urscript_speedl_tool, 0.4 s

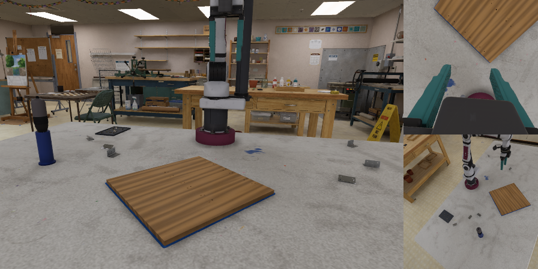R 62 -35 678, 1 100 -2, -98 1 22, 57. Camera 295, 0 26 97, 100 -2 0

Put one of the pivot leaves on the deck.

speedl(in_tool([0.005, 0.203, 0.096, -0.01, 0.05, 0.05]), a=5)
rq_move(150)
